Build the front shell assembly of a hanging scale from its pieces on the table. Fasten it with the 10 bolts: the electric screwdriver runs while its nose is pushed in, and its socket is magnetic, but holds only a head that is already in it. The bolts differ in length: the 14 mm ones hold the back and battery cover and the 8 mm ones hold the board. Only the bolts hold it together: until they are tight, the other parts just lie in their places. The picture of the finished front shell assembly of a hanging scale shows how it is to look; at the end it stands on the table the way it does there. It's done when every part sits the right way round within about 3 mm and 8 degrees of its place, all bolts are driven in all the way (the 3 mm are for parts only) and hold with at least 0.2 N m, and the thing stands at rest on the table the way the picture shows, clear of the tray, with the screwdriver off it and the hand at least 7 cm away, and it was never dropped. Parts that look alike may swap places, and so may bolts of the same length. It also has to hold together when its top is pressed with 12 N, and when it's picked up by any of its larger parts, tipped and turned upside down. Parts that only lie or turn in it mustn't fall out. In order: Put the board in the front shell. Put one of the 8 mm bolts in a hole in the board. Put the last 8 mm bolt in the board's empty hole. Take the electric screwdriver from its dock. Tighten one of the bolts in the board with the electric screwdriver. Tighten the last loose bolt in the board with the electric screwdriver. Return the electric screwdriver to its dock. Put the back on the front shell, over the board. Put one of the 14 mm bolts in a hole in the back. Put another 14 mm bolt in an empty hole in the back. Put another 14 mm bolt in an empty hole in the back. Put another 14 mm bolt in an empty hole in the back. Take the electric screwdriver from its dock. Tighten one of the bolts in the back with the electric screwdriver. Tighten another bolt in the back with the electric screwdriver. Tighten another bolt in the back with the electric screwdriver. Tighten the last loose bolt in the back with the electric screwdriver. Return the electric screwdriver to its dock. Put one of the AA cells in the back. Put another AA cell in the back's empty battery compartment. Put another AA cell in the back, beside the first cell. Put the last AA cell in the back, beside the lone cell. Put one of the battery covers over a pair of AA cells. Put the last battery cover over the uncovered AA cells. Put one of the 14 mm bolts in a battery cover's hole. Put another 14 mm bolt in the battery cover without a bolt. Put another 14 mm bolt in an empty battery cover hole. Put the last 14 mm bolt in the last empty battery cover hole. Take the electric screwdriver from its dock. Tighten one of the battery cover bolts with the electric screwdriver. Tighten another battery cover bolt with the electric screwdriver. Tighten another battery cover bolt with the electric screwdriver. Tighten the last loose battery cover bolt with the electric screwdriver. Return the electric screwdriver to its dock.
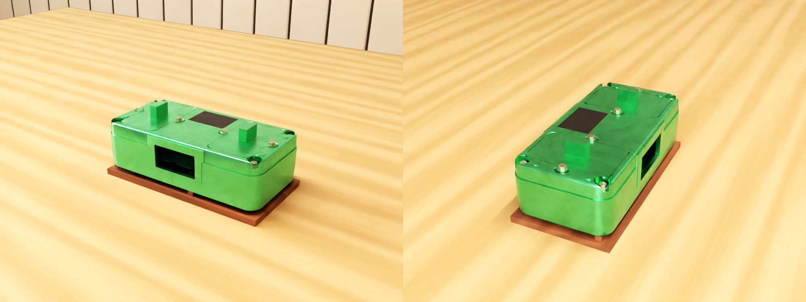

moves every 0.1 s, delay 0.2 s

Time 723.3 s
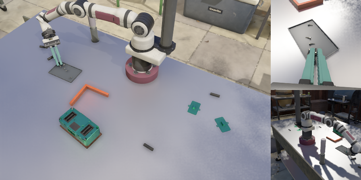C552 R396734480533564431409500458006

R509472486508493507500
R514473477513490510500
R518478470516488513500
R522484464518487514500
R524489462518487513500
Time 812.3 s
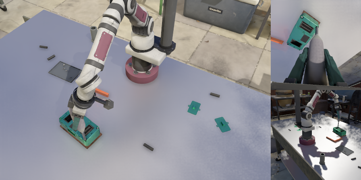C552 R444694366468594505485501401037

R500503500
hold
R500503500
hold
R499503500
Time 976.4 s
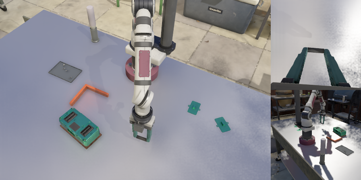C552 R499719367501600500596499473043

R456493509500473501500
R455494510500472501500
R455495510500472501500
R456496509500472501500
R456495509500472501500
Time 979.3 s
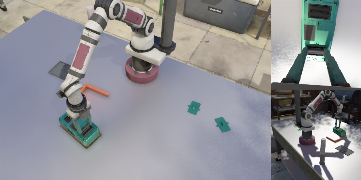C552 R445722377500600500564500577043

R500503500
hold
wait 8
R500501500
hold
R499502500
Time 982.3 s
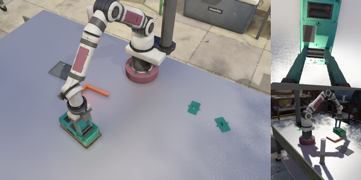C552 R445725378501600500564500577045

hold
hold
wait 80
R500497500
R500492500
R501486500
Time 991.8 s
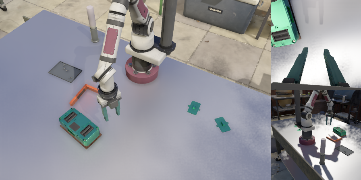C552 R478715388501600500587499549034

R550502515501516498500
R549502515501516498495
R550502516502517498500
R550503516502517497500
R550502515501516497500
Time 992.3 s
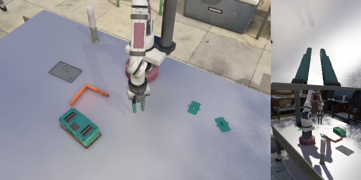C552 R505716397502600502598498519022

R550502516502516498500
R551502515502516498500
R551501516502517498500
R551501516502517497500
R551502516502516497500
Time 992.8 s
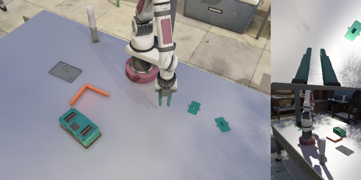C552 R531717405504600503599497489022

R549504516502516498500
R546507515502515498500
R541510513502513497500
R531513509501510497500
R521516506501507498500
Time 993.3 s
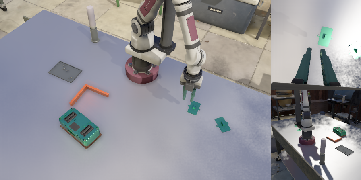C552 R556720413506600504592496462022

R513517503
R507516502500502499500
R502513501
R500510500
hold
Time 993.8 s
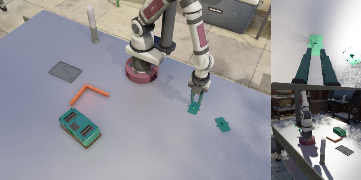C552 R562728415507600504589495455022

hold
hold
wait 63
R500503500
R500507500
R500510500
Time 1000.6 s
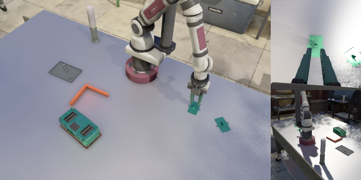C552 R562730415508600504589495455022

R500511500
R500510500
R500509500
R500507500
R500507500
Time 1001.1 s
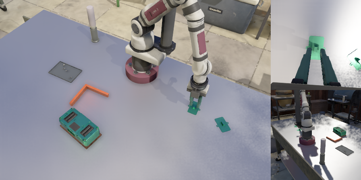C552 R562735415508600504589495455022

R500505500
hold
hold
R500500500500500499493
hold
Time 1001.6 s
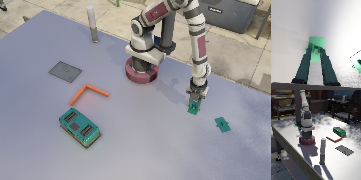C552 R562738415508600504589495455022

R500500500500500500500
hold
R500500500500500500495
hold
R500500500500500500497
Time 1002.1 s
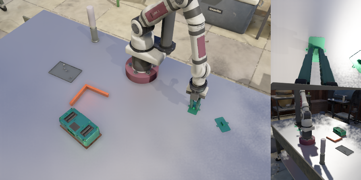C552 R563738415508600504589494455009

hold
hold
hold
R500500501500500500497
hold
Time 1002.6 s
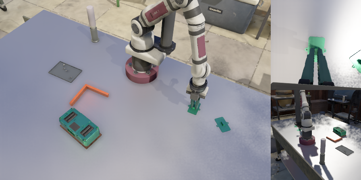C552 R563737415508600504589494455007

hold
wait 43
R500500500
R500497500
R500492499
R500485499
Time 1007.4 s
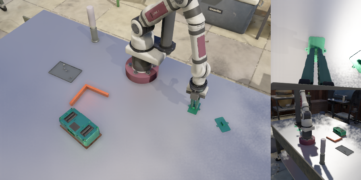C552 R562737415508600504589495455007

R497479499
R489472496500501500500
R479469492501502501500
R466473488501502501500
R457481486501503501500
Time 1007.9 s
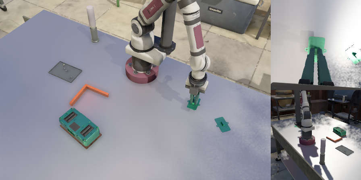C552 R558724413508600504589494454007

R453487484500503502500
R451492484500503502500
R451495484500503502500
R451496484500502502500
R450497484501502502500
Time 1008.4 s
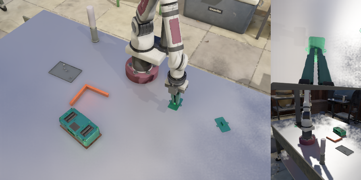C552 R533717405509600504586495449007

R450497484500503502500
R449497484500503503500
R449498484500503503500
R449498484500503503500
R449498484500503503500
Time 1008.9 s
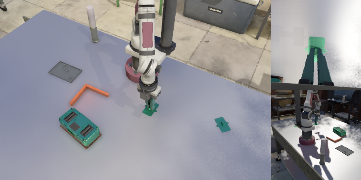C552 R506715396508600505583496445007

R449497483500503502500
R449496483500503502500
R450497483500503502500
R450498483500502502500
R450498483500502503500
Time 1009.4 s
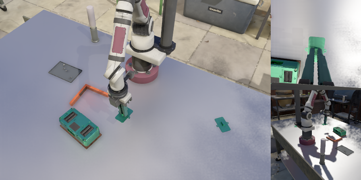C552 R479713387507600505580497440007

R451498483500503503500
R452500484500503502500
R457504486500502502500
R466509489500502502500
R475513492
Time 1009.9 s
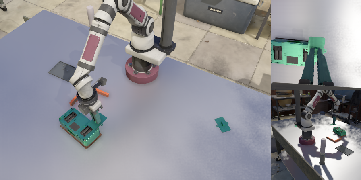C552 R454713379506600506577500437007

R485516495
R493516497
R498514499
R499510500
hold
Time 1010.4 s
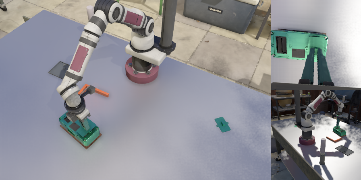C552 R447720376505600506577500436007

hold
hold
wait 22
R499501499499500502500
R499502499499500504500
R500501500499500505500
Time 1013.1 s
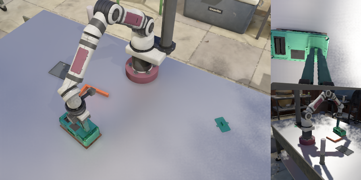C552 R446722376503600505577501436007

R500500500499500505500
R500501500
R500502500
R501501501
R502500501
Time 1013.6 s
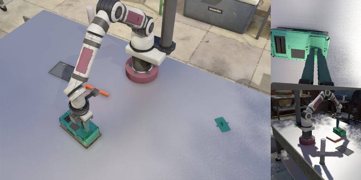C552 R446723376497600504576505436007

hold
R501501500499500499500
R501501500499500498500
R501501500498500497500
R501501500498500497500
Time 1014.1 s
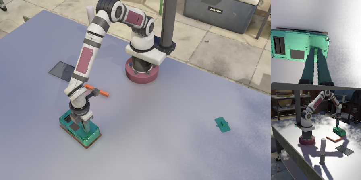C552 R447723376498600503577503436007

R500501500499500497500
R500501501501500497500
R500501501502500498500
R500502500503500498500
R500502500
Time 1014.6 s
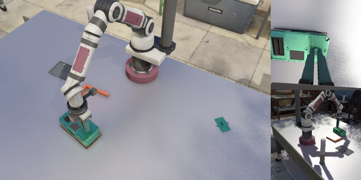C552 R447723376503600502577499436007

R500501500501500499500
R500501500501500499500
hold
hold
hold
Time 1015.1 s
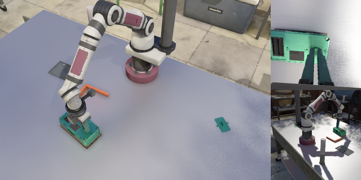C552 R447724376505600505577499436007

hold
hold
hold
hold
hold
hold
R500501500500500500509
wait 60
R500498500
R499496500
R500491500
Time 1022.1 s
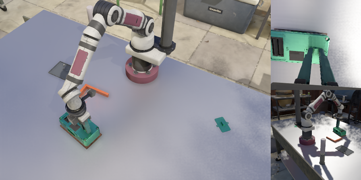C552 R447724376505600505577499436016

R502485500
R509482500500499500500
R522481502500497500500
R535485504500494500500
R544492505500491499500
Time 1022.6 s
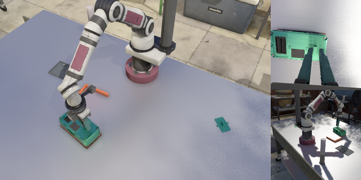C552 R450717377505600505578500437016

R549497505499490499506
R551500506499490499500
R552501506499490499500
R552502506500490499500
R552502506500490499500
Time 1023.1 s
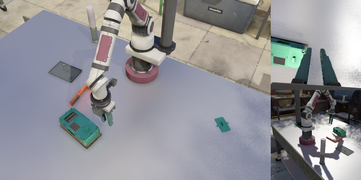C552 R475714379503600504587499451022

R552502506499489499500
R551502506499489499500
R551502505500490499500
R551502505500490499500
R551502506499489498500
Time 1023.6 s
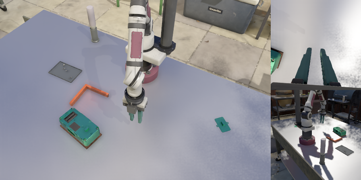C552 R502715383502600503595499469022

R552502506499489498500
R552501505500490499500
R552501505500490499500
R552501506499490499500
R552502506499490499500
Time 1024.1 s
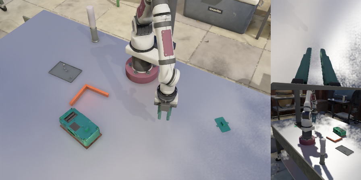C552 R530715386501600502599500488022

R552502506500489499500
R553501505500489498500
R552502505500490498500
R552503505499490499500
R552504505499489499500
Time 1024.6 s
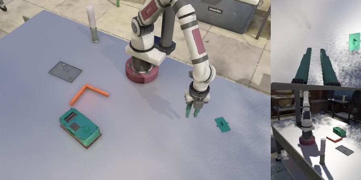C552 R558716389500600501600500507022

R550506505500490499500
R545509504500491499500
R537513503499492499500
R528516503499494499500
R519517502500497498500
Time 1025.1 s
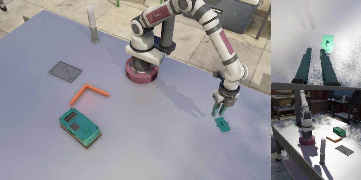C552 R583719392499600501597501525022

R510516501500498498500
R505515500
R502513500
R501509500
hold
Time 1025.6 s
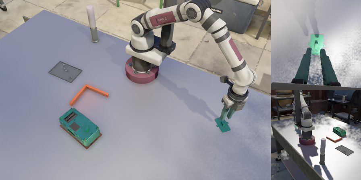C552 R590728392500600500595500530022

hold
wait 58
R500501500
R500505500
R499509500
R499510500
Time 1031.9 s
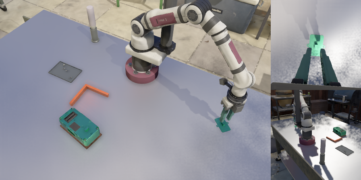C552 R590730392500600500595500530022

R500510500
R500510500
R500509500
R500508500
R500506500
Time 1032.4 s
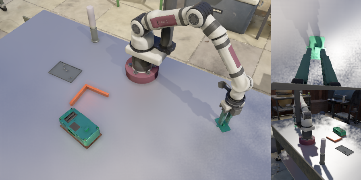C552 R590735393500600500595500530022

R500503500
hold
R500500500500500500493
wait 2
R500500500500500500504
hold
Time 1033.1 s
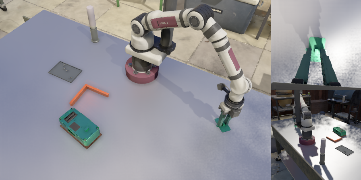C552 R590737393500600500595500530022

R500500500500500500504
R500500500500500500504
hold
R500500500500500500504
R500500500500500500504
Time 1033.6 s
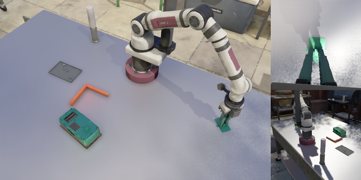C552 R590737392500600500595500530010

R500500500500500500504
hold
hold
hold
R500500500500500500504
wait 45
R500497500
R500492500
R499485500
R495478499500501500500
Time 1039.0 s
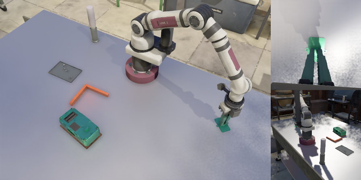C552 R590736392500600500595500530007

R484472497500504500500
R472470496500506501500
R461476495501507501500
R453482495501509501500
R448488496500510501500
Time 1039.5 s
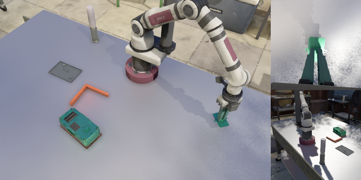C552 R581723391501600499597499524007

R446492496500510502500
R446494497501509502500
R446495498501509501500
R446497499500510501500
R445498499500510502500
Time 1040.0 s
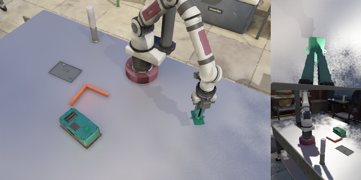C552 R553718389502600500600498507007

R445497499500509502500
R445497499501509502500
R445497499501510502500
R445497500500510502500
R446498501500510502500
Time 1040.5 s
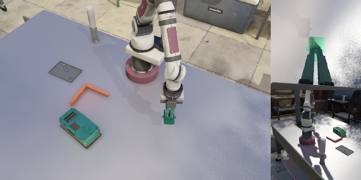C552 R524716388502600500599498489007

R446498501500510502500
R446498500500509502500
R445498501500509502500
R446498502501510502500
R446497502501510502500
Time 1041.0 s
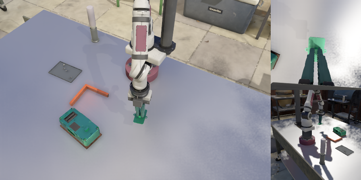C552 R495715388501600500596499472007

R446497502500510501500
R445498502500510501500
R446498502500509502500
R445498503500509502500
R445499504501510502500
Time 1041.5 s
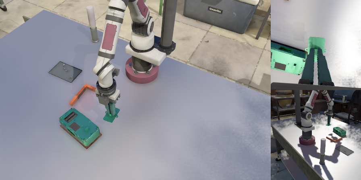C552 R466713389502600500589498455007

R446500505501510502500
R449502505500509502500
R454504504500507501500
R464508504500506501500
R473511503
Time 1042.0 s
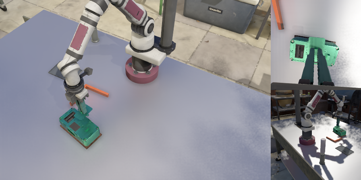C552 R438713392501600500580499440007

R483514502500502501500
R491516501
R496514500
R499510499
R500506500
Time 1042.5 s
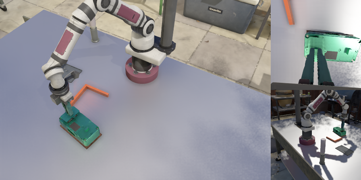C552 R428720393501600501577500436007

R500502500
hold
hold
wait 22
R500500500499500502500
R499501500499500505500
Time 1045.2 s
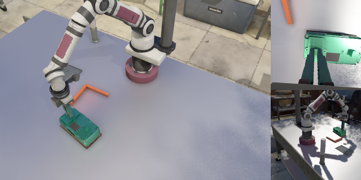C552 R428722393500600500577500436007

R499501500499500506500
R500501500499500505500
hold
R500501500500500501500
R500501500
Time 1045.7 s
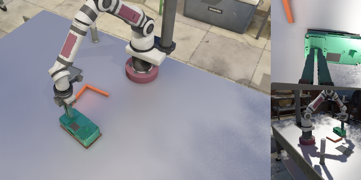C552 R427722393492600499577505436007

R501501501
R502500501
R502500500499500499500
R501501500499500498500
R501501500498500497500
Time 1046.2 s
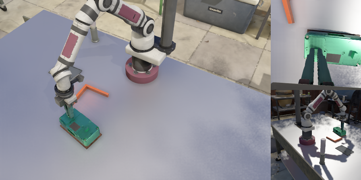C552 R428723393492600498577505436007

R500501501498500497500
R500501501499500497500
R500501501501500498500
R500501501502500498500
R500501501503500498500
